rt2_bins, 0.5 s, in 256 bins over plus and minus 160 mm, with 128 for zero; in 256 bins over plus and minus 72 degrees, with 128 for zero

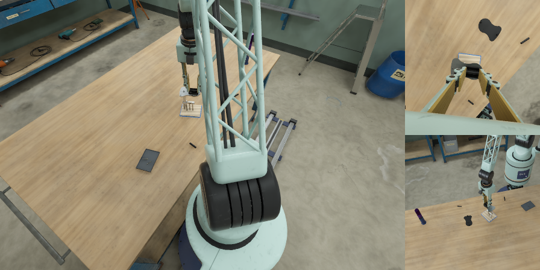R 470 -471 185, 0 0 -100, -89 -45 0, 42. Base. Camera 19 149 825, 31 -49 -81, -84 -54 0

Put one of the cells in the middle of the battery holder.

0 128 128 128 128 128 128 173 128 128 128
